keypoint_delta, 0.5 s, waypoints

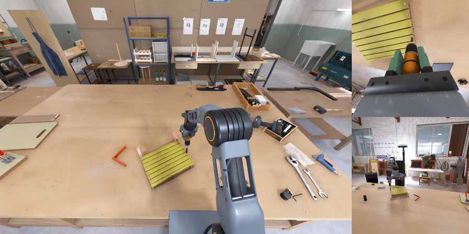R 72 617 543, -7 99 15, 88 -1 47, 35. Base. Camera 1620, 0 65 76, 100 0 0

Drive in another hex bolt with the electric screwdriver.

R500500500510499504491499495
